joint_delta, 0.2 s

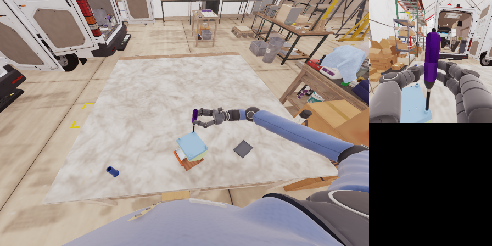R joints 34 58 -56 107 -28 44 133, 634 -118 342, -4 100 -2, 100 4 1, 23, tips 0 -23 176, 15 23 178, -15 22 178. Torso joints 891. Base. Head -4 51. Camera 131 -14 940, 62 -4 -78, -7 -100 0

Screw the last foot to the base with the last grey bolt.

R498501500503501498498486t500529486i500477491m500476490 B500500500
